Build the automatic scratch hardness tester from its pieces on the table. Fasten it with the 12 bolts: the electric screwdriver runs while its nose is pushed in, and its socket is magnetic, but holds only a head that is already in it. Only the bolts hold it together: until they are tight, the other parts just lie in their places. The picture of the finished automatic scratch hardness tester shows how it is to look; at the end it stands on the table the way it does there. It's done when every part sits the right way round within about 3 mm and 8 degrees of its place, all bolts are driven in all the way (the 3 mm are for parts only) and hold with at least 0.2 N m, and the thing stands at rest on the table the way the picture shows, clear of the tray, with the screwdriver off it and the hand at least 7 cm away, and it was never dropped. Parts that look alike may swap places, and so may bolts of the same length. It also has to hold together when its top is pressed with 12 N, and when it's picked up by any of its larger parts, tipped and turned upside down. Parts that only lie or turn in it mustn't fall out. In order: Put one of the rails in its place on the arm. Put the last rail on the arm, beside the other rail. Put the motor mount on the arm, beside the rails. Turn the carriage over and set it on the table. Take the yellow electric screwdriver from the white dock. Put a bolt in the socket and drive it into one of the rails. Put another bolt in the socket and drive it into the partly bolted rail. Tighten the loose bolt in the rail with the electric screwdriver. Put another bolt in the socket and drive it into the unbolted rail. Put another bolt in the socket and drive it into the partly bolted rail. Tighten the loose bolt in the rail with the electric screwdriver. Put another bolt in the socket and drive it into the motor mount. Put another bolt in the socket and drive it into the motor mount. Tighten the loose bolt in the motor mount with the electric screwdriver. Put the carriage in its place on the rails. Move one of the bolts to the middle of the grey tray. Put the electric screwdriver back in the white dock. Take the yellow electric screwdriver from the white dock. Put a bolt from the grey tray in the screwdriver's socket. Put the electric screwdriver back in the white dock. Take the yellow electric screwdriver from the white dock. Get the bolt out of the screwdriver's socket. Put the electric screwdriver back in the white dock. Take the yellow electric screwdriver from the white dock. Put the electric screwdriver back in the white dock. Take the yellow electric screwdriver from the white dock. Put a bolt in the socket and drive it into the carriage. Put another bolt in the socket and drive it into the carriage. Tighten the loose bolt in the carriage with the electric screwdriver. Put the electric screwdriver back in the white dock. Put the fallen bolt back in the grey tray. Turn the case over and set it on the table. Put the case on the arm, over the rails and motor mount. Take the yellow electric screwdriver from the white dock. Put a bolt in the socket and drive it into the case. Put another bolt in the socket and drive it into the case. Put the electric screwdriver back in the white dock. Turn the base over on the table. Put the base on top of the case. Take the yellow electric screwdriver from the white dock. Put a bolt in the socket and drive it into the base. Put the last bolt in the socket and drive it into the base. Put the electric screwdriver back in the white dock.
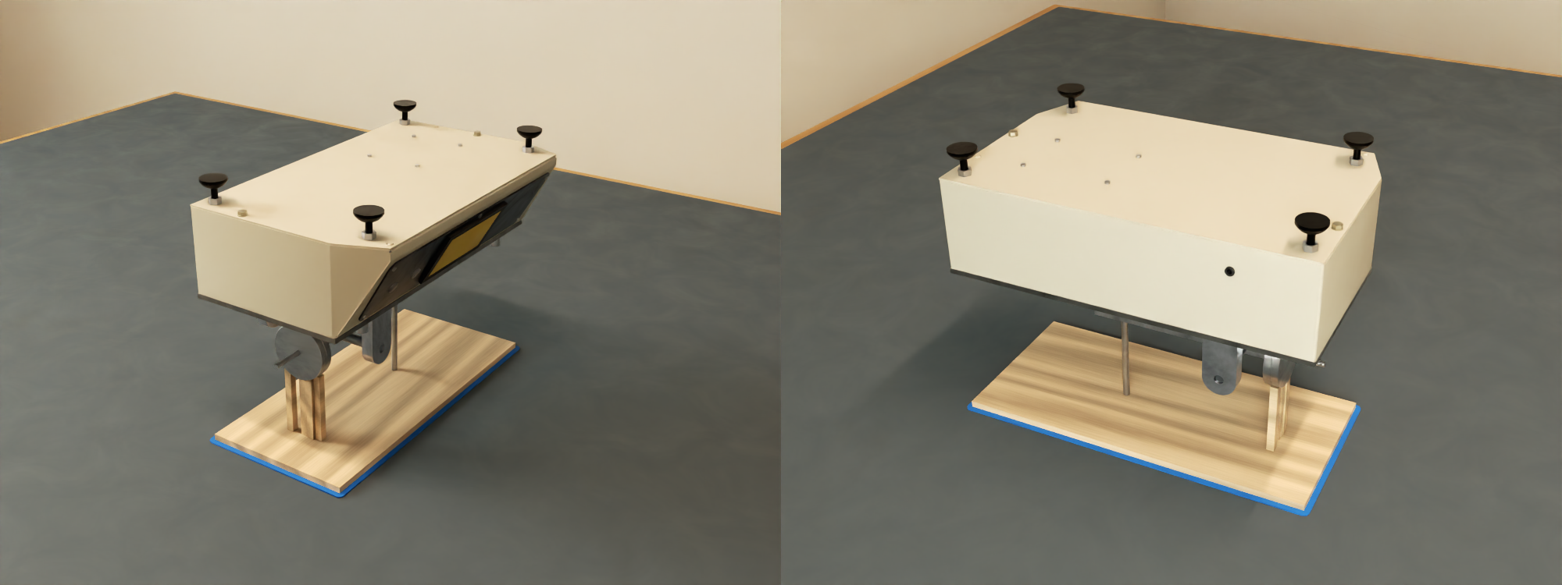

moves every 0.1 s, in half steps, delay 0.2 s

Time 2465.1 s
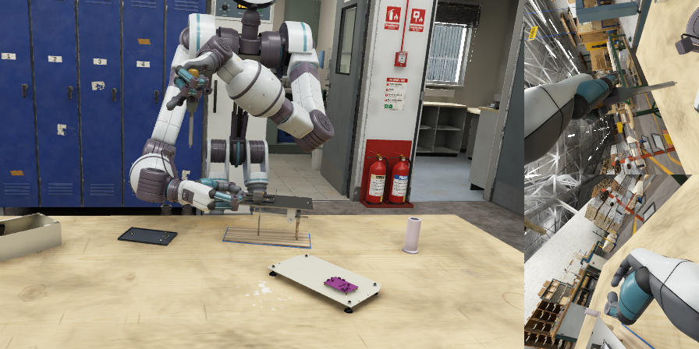C514 R489583549594501534533513407004t524541633i527576635m509555593e407588667 L464519539549541423582509557000t584382598i532448599m508453577e543552645

R469500510
R452498517
R441498521
R437496522
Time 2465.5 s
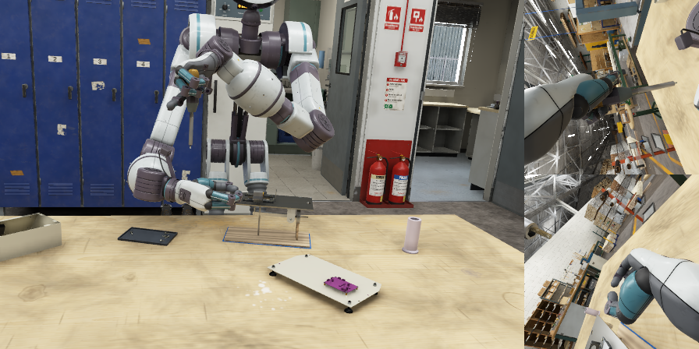C514 R486583550594501534533514407003t524541633i527575635m509555593e405588668 L464519539549541423582509557000t584382598i532448599m508453577e543552645

R439490519
R443478511
R448466504
R452456497500498500500
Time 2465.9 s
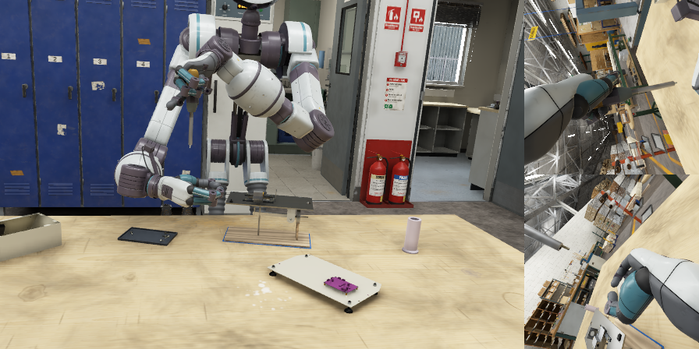C514 R473582554594502533533513406003t524541633i527575635m509555593e397589673 L464519539548541423582509557000t584382598i532448599m508453577e543552645

R454450493
R457446490
R461448490
R463448493
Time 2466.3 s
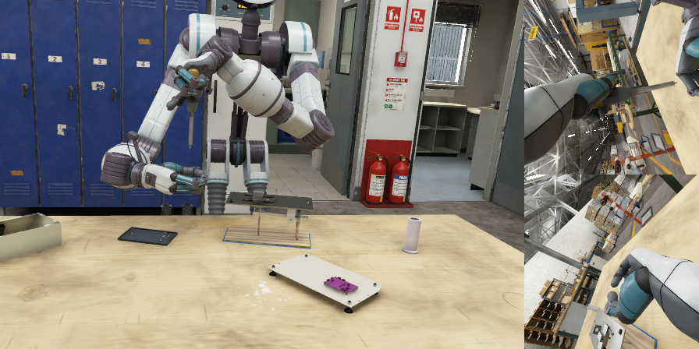C514 R463573554594502534533513407003t524541633i527575635m509555593e390586673 L464519539548541423582509557000t584382598i532448599m508453577e543552645

R471454494
R482462497
R492474498
R498484500
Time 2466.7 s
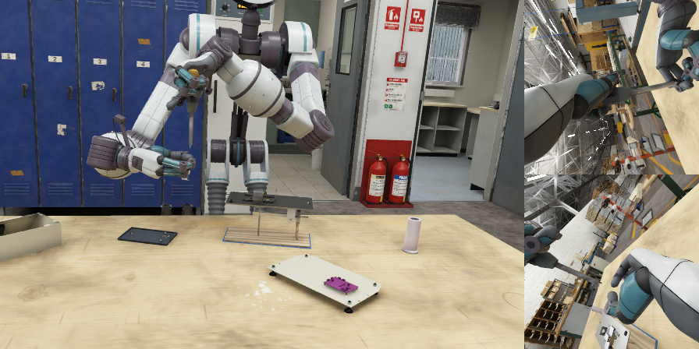C514 R455562552594502534533514407003t524541633i527575635m509555593e385582670 L464519539549541423582509557000t584382598i532448599m508453577e543552645

R500492500
hold
hold
hold
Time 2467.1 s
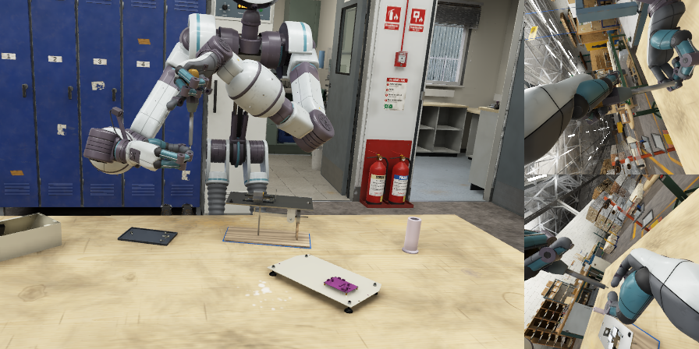C514 R454558552594502534534513407003t524541633i527575635m509555593e384581669 L464519539549541423582509557000t584382598i532448599m508453577e543552645

hold
hold
hold
hold
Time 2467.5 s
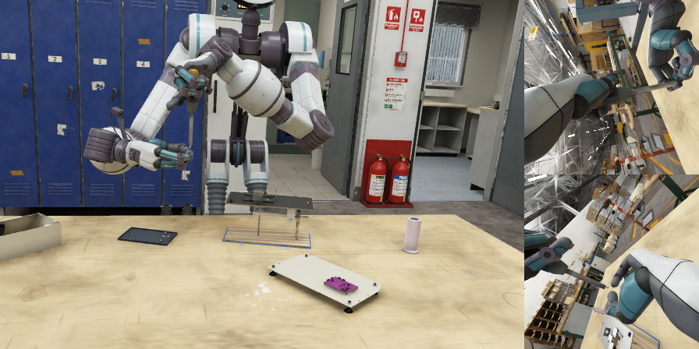C514 R454558552594502534534513407003t524541633i527575635m509555593e384581669 L464519539549541423582509557000t584382598i532448599m508453577e543552645

hold
hold
hold
hold
